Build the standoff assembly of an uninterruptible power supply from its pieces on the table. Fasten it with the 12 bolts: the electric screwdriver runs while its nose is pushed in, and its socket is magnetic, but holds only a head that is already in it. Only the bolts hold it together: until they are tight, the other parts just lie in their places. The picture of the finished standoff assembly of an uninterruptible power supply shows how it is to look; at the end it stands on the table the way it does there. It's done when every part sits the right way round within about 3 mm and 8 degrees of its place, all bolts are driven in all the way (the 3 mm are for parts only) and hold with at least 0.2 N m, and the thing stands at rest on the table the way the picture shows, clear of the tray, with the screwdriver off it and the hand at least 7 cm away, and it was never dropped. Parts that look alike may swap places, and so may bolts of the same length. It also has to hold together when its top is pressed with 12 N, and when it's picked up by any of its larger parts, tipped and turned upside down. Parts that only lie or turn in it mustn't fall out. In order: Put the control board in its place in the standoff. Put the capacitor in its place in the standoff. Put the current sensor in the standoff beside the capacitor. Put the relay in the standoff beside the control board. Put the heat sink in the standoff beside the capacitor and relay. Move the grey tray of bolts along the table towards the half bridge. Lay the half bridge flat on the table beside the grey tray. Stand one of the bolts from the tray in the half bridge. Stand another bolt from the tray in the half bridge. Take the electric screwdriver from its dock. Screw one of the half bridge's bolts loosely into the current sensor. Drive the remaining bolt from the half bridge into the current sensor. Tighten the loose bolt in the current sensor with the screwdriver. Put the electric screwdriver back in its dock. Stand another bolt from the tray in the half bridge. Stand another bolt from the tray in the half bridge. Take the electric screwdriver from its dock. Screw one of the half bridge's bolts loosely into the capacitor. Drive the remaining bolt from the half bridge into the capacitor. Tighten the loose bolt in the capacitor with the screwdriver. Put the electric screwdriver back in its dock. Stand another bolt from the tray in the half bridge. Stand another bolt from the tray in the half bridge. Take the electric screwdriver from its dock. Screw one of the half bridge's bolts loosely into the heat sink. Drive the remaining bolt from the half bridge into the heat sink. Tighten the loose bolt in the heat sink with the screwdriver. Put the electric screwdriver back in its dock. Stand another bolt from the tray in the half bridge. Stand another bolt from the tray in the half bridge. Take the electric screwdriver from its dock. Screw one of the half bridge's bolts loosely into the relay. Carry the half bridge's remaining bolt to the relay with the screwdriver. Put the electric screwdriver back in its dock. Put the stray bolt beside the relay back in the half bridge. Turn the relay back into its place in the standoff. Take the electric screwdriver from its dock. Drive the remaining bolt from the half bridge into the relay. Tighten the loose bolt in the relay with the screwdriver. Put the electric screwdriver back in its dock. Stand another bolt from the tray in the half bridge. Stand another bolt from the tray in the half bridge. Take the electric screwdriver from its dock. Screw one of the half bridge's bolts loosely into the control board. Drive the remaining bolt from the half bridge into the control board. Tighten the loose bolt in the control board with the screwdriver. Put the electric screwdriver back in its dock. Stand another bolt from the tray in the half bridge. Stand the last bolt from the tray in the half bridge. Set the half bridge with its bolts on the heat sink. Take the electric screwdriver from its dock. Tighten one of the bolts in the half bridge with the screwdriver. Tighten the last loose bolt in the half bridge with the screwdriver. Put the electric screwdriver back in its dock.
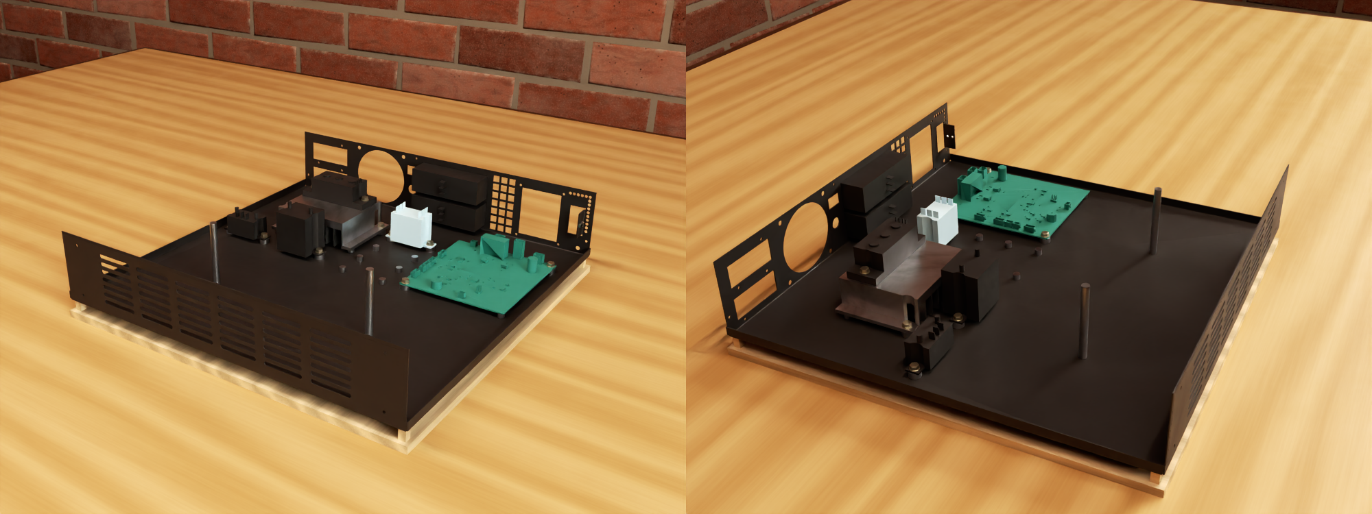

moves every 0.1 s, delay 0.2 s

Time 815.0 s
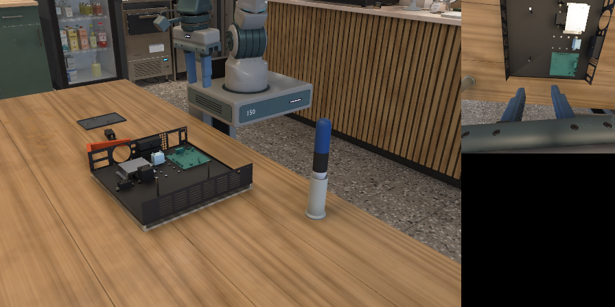C525 R485569489503600504429500570040e522476557

R548502470499493500503
R547502471499493500500
R546501472498493501503
R547500472498494501500
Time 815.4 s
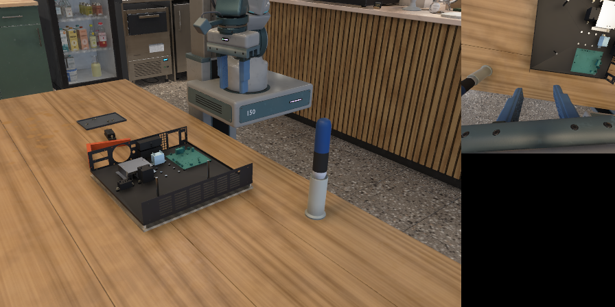C525 R505569477502600503423500563047e528478554

R548500472499494500504
R549501471499493500500
R548502471498493500506
R548503471498493501500
